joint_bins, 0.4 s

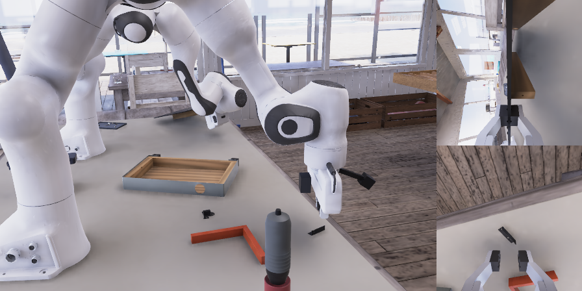R joints 0 33 -7 117 7 31 4, 650 -434 62, 0 0 -100, -27 -96 0, 24. L joints 44 49 -43 115 -33 71 -126, 539 508 107, -41 87 -27, 18 -21 -96, 3. Camera 260 -1189 486, 19 93 -31, 98 -21 -4

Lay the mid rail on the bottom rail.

128 128 128 128 128 128 128 75 130 124 126 130 126 130 127 1
